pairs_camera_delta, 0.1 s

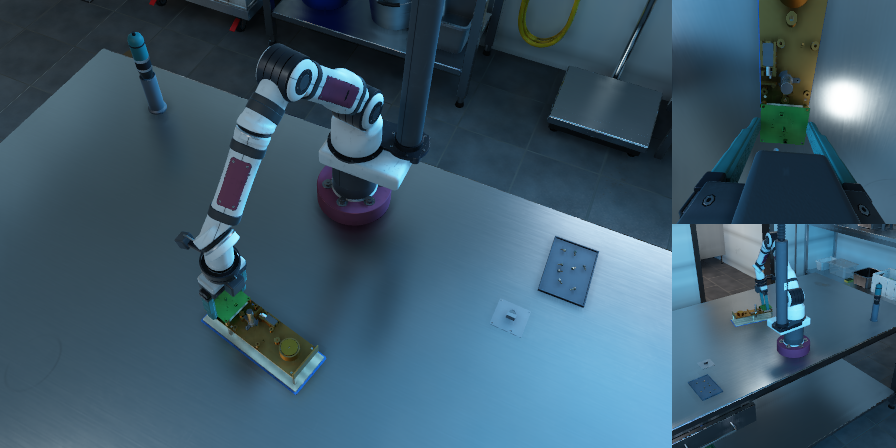R -211 146 1188, -9 50 86, -63 64 -43, 67. Camera 1128, 0 -58 -82

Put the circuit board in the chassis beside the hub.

position x=+1 y=+0 z=-1 rotation rx=-1.5 ry=+1.6 rz=-1.2 grip=-10
